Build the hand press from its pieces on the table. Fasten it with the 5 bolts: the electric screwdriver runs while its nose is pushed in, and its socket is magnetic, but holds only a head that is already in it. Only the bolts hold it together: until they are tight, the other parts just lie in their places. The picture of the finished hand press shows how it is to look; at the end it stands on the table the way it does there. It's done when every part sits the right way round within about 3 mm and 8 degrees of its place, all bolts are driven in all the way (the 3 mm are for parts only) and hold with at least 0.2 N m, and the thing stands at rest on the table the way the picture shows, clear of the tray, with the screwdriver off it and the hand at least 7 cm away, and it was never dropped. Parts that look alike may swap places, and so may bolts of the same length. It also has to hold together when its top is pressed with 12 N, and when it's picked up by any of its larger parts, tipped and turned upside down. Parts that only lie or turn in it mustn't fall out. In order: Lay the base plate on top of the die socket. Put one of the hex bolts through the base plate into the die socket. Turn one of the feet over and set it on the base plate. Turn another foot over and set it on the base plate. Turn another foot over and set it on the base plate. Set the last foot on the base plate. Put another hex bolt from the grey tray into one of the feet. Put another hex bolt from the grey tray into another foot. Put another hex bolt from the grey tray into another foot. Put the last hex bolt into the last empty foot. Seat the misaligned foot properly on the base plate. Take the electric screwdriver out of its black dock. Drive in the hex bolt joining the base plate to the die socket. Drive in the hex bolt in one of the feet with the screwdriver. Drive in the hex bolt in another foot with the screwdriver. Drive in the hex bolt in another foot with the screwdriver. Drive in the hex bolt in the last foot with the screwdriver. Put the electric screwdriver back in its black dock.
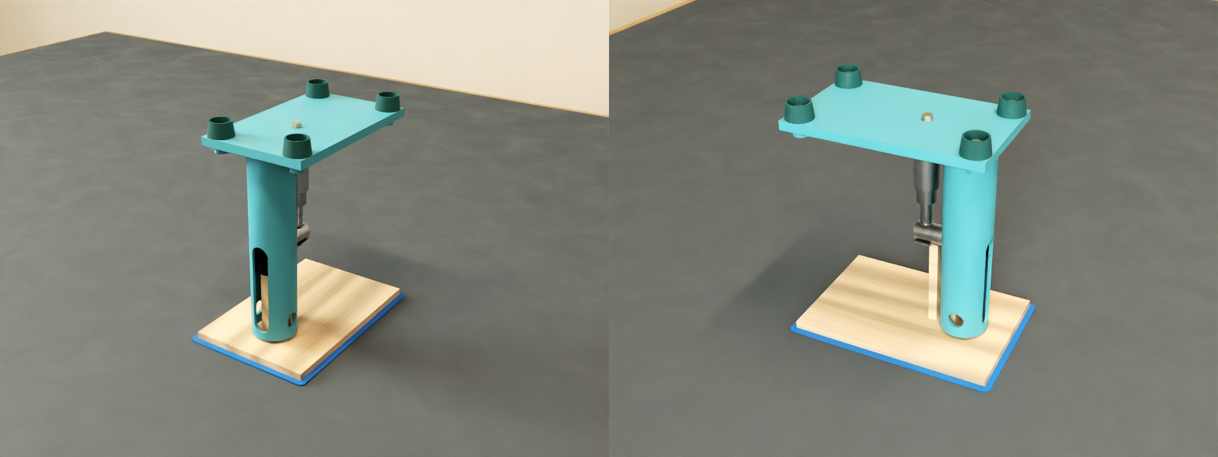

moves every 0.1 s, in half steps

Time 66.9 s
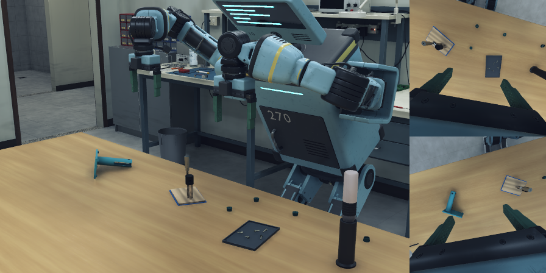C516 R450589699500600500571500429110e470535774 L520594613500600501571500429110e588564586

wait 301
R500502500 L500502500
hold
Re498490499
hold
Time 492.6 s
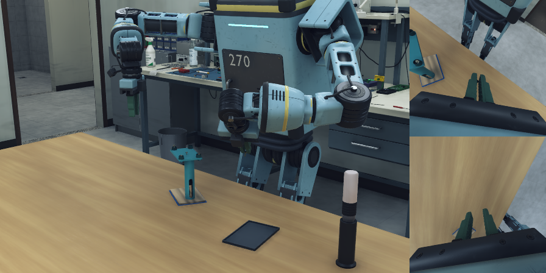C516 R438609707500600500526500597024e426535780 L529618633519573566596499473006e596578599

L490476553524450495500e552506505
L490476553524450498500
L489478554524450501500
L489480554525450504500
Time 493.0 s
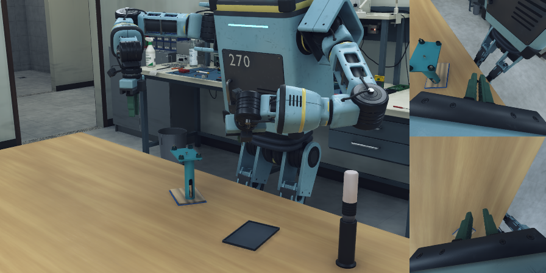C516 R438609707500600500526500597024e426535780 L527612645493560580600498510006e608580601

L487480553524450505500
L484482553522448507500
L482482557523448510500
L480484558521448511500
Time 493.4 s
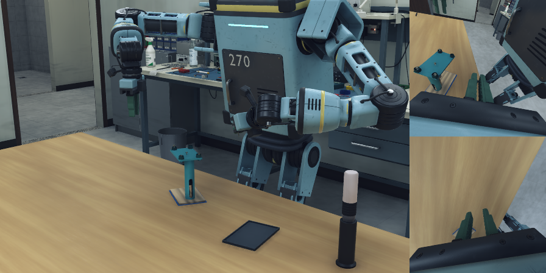C516 R438609707500600500526500597024e426535780 L523608657460545580589498546006e622581605

L476488557517450513500
L472492556516452515500
L469496557516454515500
L465506549513460515500
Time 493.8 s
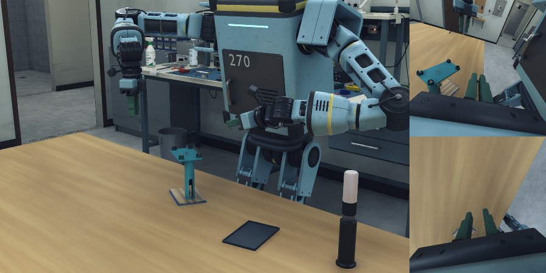C516 R438609707500600500526500597024e426535780 L518607667433532567570498571006e630584611

L461514538509468515500e497566553
L455526526506474512500
L448540508504480508500
L453544499502490504500
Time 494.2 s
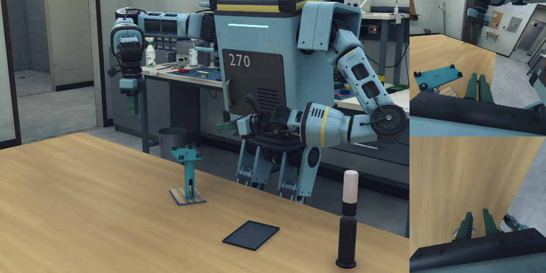C516 R438609707500600500526500597024e426535780 L508612674416520550551498586006e627598622

L465536496500496500500
L478524496
hold
hold
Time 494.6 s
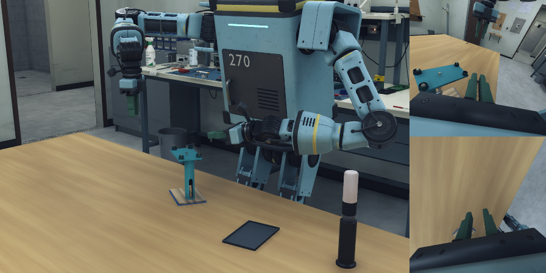C516 R438609707500600500526500597024e426535780 L503618673415520549550498587006e623602623

L500500500
hold
hold
hold
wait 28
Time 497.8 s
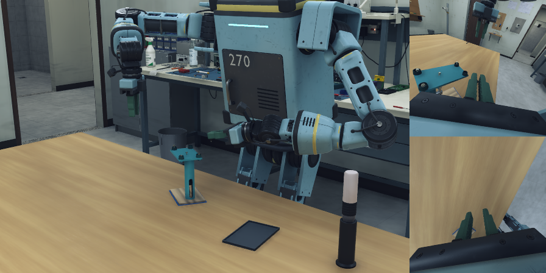C516 R438609707500600500526500597024e426535780 L503618673415520549550498587006e623602623

L484502501
L467502500
L446500499
L434502497
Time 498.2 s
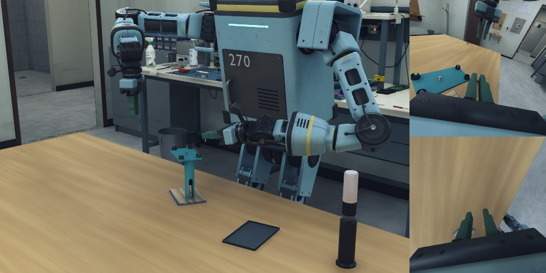C516 R438609707500600500526500597024e426535780 L496618673415520549550498587006e617605625

L440504496
L456508499
L476514499e474502495
L491522498
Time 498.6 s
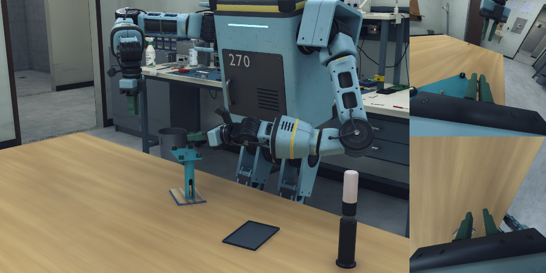C516 R438609707500600500526500597024e426535780 L486619673415520549550498587006e607608626

L498516499
hold
L500500500
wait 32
L500502500
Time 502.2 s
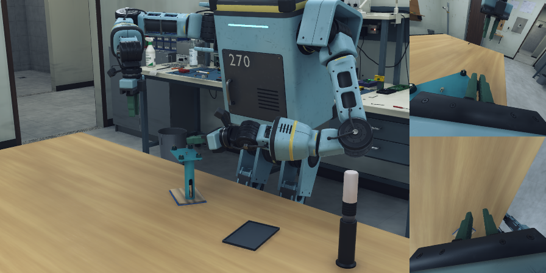C516 R438609707500600500526500597024e426535780 L486621673415520549550498587006e607607625

hold
L500504500
L500506500
L500506500
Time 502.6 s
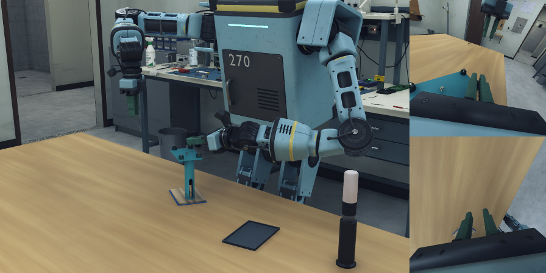C516 R438609707500600500526500597024e426535780 L486622673415520549550498587006e607607625

L500506500
hold
hold
hold
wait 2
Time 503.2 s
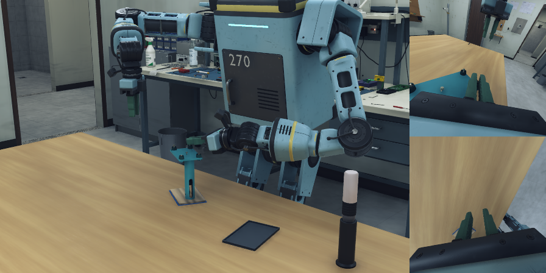C516 R438609707500600500526500597024e426535780 L486622673415519549550498587006e606607624

hold
hold
hold
hold
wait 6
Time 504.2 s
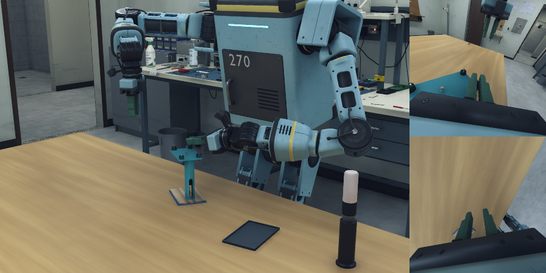C516 R438609707500600500526500597024e426535780 L486622673415519549550498587006e606607624

hold
hold
hold
hold
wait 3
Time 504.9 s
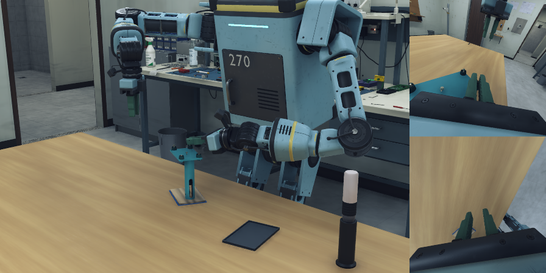C516 R438609707500600500526500597024e426535780 L486622673415519549550498587006e606607624

hold
hold
hold
hold
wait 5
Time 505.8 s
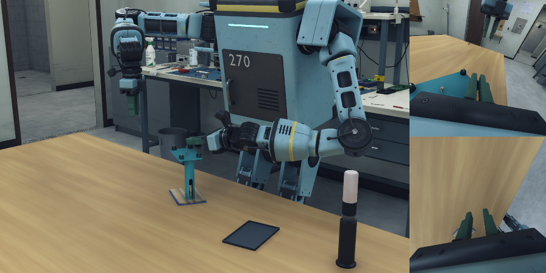C516 R438609707500600500526500597024e426535780 L486622673415519549550498587006e606607624

hold
hold
hold
hold
hold
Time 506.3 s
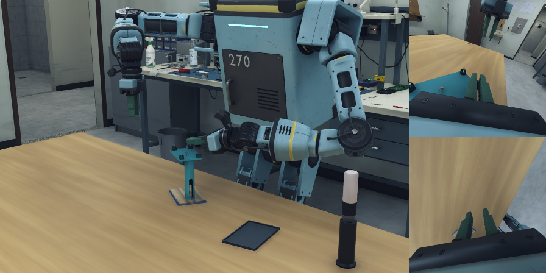C516 R438609707500600500526500597024e426535780 L486623673415520549550498587006e606607625

L500502500
L502498501
L502496501
L499496502
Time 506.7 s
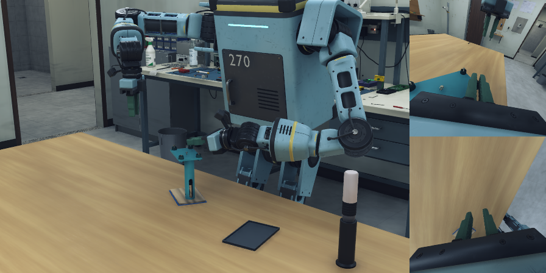C516 R438609707500600500526500597024e426535780 L486623673415520549550498587006e607607625

hold
L497500500
hold
hold
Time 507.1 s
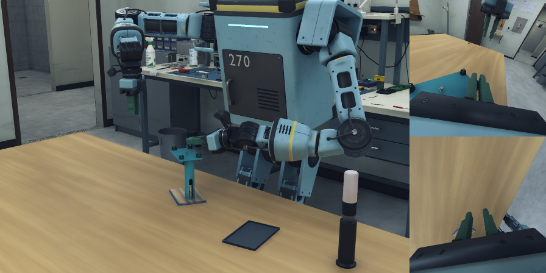C516 R438609707500600500526500597024e426535780 L485622673415520549550498587006e606608625

L501500498
hold
L501500498
hold
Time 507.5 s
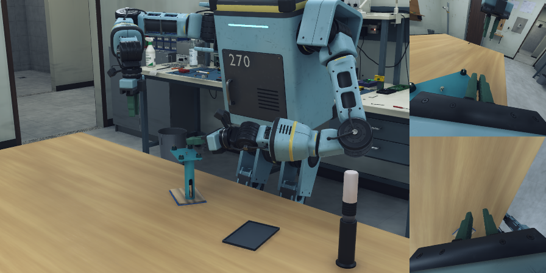C516 R438609707500600500526500597024e426535780 L486622673415520549550498587006e606607625

hold
L502500501
hold
L500500503
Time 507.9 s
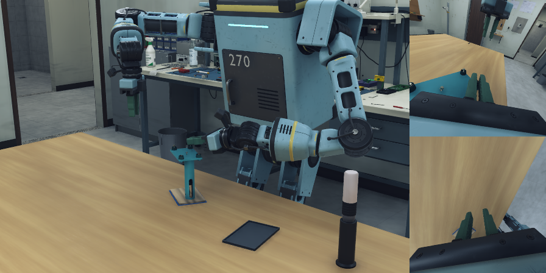C516 R438609707500600500526500597024e426535780 L486622673415520549550498587006e607607625

L498502503
hold
L497502500
L498500499
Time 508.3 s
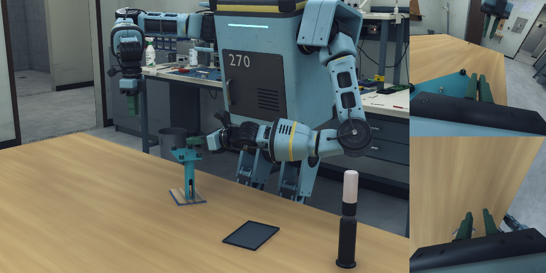C516 R438609707500600500526500597024e426535780 L485622673415520549550498587006e606608625

L500500497
hold
L501500496
L502500497
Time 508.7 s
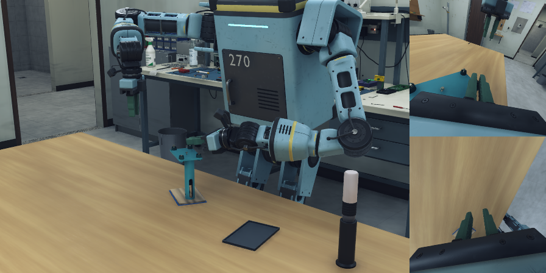C516 R438609707500600500526500597024e426535780 L486622673415520549550498587006e606607625

L504500501
hold
L502500504
L499500504
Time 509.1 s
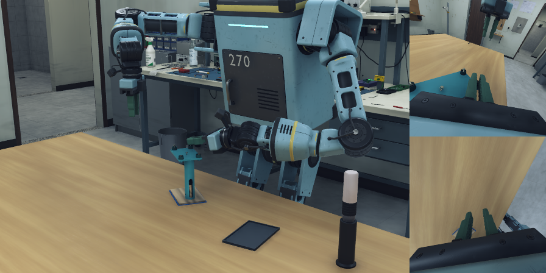C516 R438609707500600500526500597024e426535780 L486622673415520549550498587006e607607625

hold
L497502500
L498502499
L500504497
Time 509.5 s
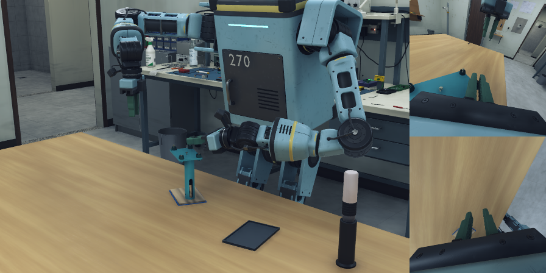C516 R438609707500600500526500597024e426535780 L486622673415520549550498587006e607608625

hold
L500506497
hold
L500508497
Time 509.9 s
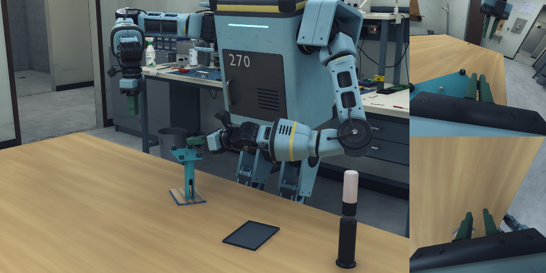C516 R438609707500600500526500597024e426535780 L486622673415519549550498587006e606607625

hold
hold
hold
hold
hold
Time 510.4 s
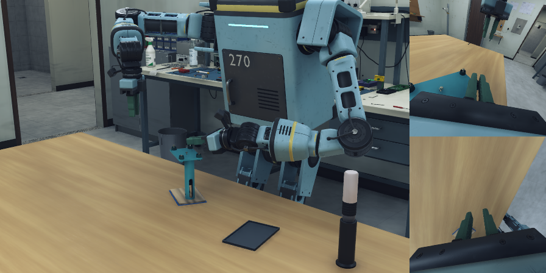C516 R438609707500600500526500597024e426535780 L486622673415519549550498587006e606607625

hold
hold
hold
hold
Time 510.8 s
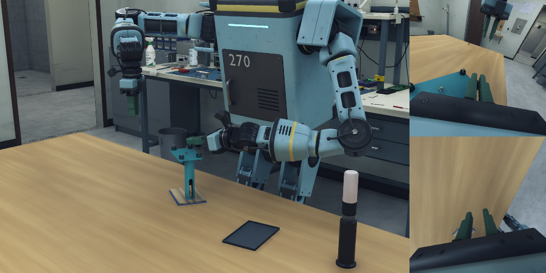C516 R438609707500600500526500597024e426535780 L486622673415519549550498587006e606607625

hold
hold
hold
hold
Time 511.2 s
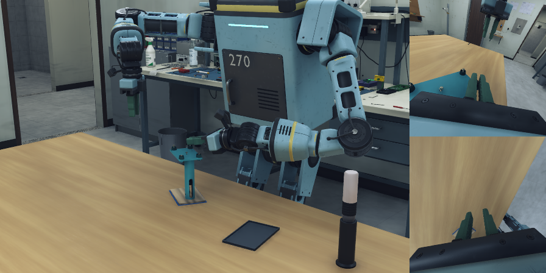C516 R438609707500600500526500597024e426535780 L486622673415519549550498587006e606607625

hold
hold
hold
hold
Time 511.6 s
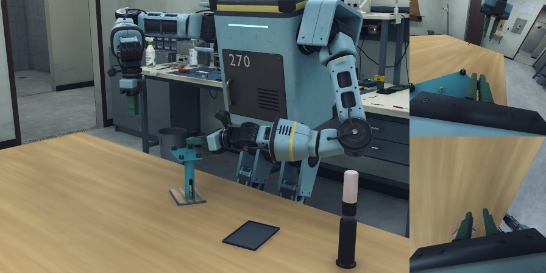C516 R438609707500600500526500597024e426535780 L486622673415519549550498587006e606607625

hold
hold
hold
hold
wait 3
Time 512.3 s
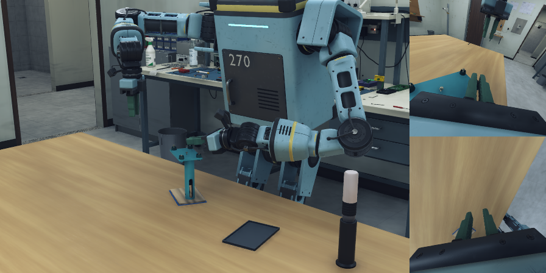C516 R438609707500600500526500597024e426535780 L486622673415519549550498587006e606607625

hold
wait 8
L500506500
L501504498
L501502498
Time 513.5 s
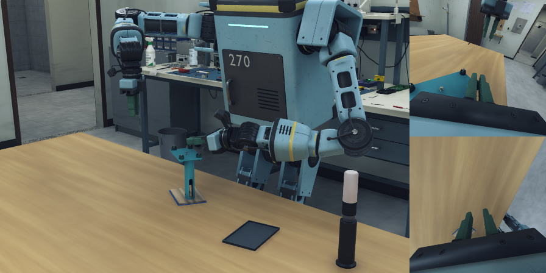C516 R438609707500600500526500597024e426535780 L486622673415519549550498587006e606607625

hold
hold
L498502499
hold
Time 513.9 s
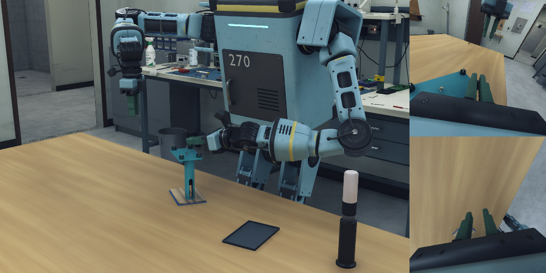C516 R438609707500600500526500597024e426535780 L486622673415520549550498587006e606607625

L500502500
hold
hold
L502502501
hold
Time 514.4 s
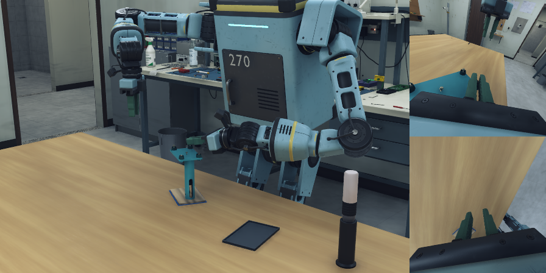C516 R438609707500600500526500597024e426535780 L486622673415520549549498587006e607608625

L503502500
L501502498
hold
L500502497
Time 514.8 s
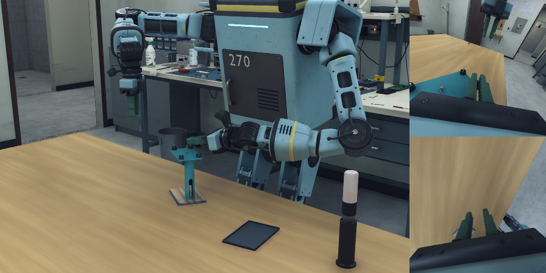C516 R438609707500600500526500597024e426535780 L486622673415520549550498587006e607607625

L498502496
L497502498
hold
L499498502
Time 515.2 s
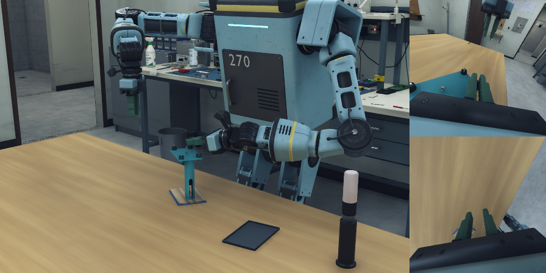C516 R438609707500600500526500597024e426535780 L485623673415520549550498587006e606607625

L499498504
hold
L503500502
hold
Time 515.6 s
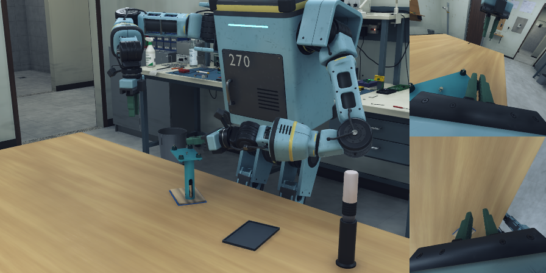C516 R438609707500600500526500597024e426535780 L486622673415520549550498587006e606608625

L503502500
L504502498
L502502497
L500500497
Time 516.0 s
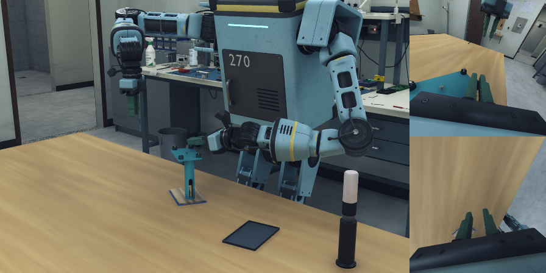C516 R438609707500600500526500597024e426535780 L486622673415520549550498587006e607607625

L498500496
L497500498
L496500499
L498500503
